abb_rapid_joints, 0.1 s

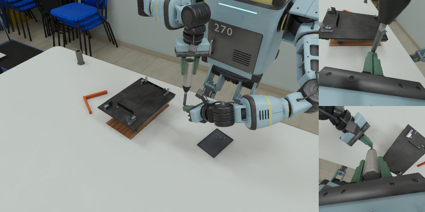R joints 108 11 -81 86 -87 99 30, 461 2 345, 0 0 -100, 71 -70 0, 33. L joints 75 31 -80 81 -54 56 -80, 464 16 166, -22 -84 -50, -97 25 0, 1. Torso joints 491. Base. Camera 1107 371 826, -59 -46 -67, -63 77 3
T_ROB_R: MoveAbsJ [107.9,10.8,-81.4,86.0,-86.7,99.4,30.3], vmax, fine, tool0;
T_ROB_R: g_MoveTo 33.3;
T_ROB_L: MoveAbsJ [74.6,31.3,-79.5,80.6,-54.0,55.9,-80.0], vmax, fine, tool0;
T_ROB_L: g_MoveTo 1.0;
Set_torso [491.1];
Set_base [0.0,0.0,0.0];

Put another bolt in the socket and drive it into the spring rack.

T_ROB_R: MoveAbsJ [107.7,10.6,-81.0,85.7,-86.7,99.9,12.8], vmax, fine, tool0;
T_ROB_R: g_MoveTo 1.0;
T_ROB_L: MoveAbsJ [74.5,31.3,-79.5,80.6,-53.9,56.0,-80.1], vmax, fine, tool0;
T_ROB_L: g_MoveTo 0.1;
Set_base [0.0,-0.1,0.0];
